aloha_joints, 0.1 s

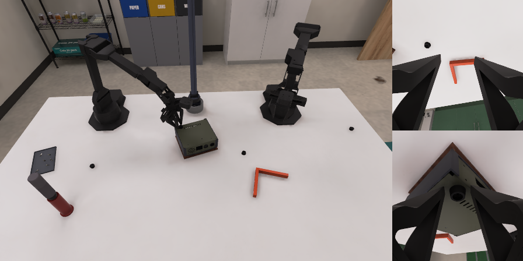R joints 67 7 111 0 43 0, 224 -73 87, 13 31 -94, -93 38 0, 31. L joints 26 -26 123 0 68 -1, 304 349 187, 23 -11 -97, 45 89 0, 40. Camera 974 6 810, -70 0 -71, 2 100 -2
[0.459, -0.452, 2.155, 0.000, 1.181, -0.013, 0.60, 1.178, 0.122, 1.931, 0.002, 0.749, -0.007, 0.47]

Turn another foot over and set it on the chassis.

[0.459, -0.452, 2.155, 0.000, 1.181, -0.013, 0.60, 1.171, 0.087, 1.920, -0.006, 0.796, 0.023, 0.61]
